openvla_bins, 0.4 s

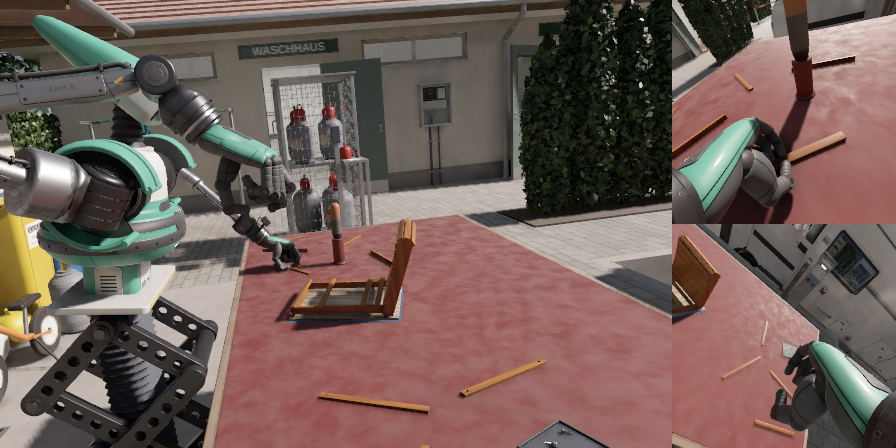R -109 -10 658, 9 97 22, 99 -12 11, 13, tips 17 27 107, 17 66 108, 7 44 74, -10 40 66, -21 39 59. L -148 153 1548, 34 94 -7, -74 22 -64, 2, tips 18 -33 107, 19 -57 108, 6 -44 69, -9 -40 61, -21 -39 55. Base. Camera 481, -9 -97 -22

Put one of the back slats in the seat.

128 128 128 128 128 128 35 128 128 128 128 128 128 128 128 128 128 128 128 128 128 128 128 125 127 128 128 128 0 128 128 128 128 128 128 128 128 127 128 126 127 128 127 127 128 128 128
